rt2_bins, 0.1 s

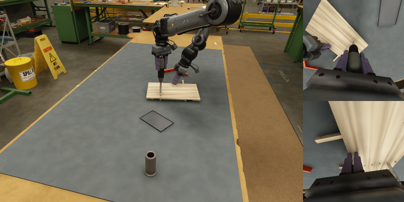R 262 -88 36, 37 9 -93, -23 97 0, 8. L 320 54 190, -1 0 -100, 68 73 0, 34. Base. Camera 83 1053 626, 24 -81 -54, -96 -28 1

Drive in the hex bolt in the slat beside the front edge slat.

0 128 128 128 128 128 128 231 128 128 127 128 128 128 189 128 128 128
